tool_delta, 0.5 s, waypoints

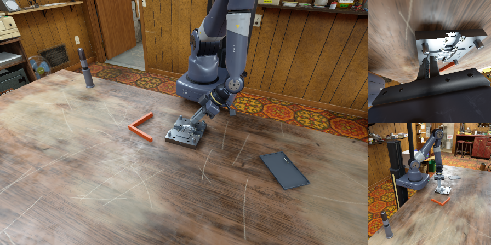R 50 514 707, -62 78 2, -3 0 -100, 6. Base. Camera 1318, 1 60 80, 100 -2 0

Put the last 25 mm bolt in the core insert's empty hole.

R501501502500500500515
